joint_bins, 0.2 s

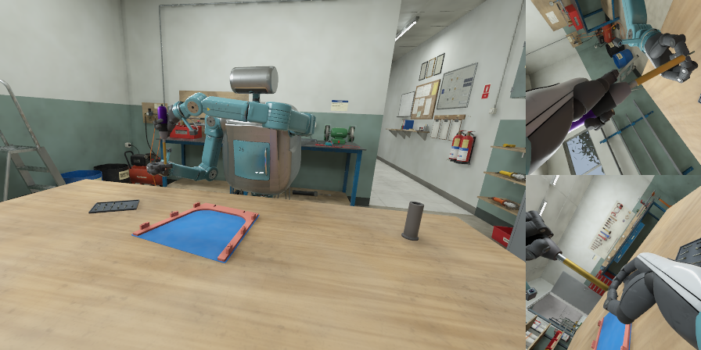R joints 6 12 13 115 97 -44 25, 511 -192 145, 25 95 19, 97 -25 0, 0, tips 18 40 106, 20 52 107, 7 45 63. L joints 109 1 -85 77 114 -27 -100, 544 -239 292, 64 -67 -38, 74 67 6, 0, tips 66 -95 79, 21 -31 76, 5 -27 63. Torso joints 189. Base. Camera 1193 523 353, -89 -39 -24, -41 91 4

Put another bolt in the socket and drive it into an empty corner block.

128 128 128 128 128 128 128 0 128 128 128 128 128 128 128 128 128 128 128 128 128 128 128 127 1 128 128 128 128 128 128 128 128 128 128 128 128 128
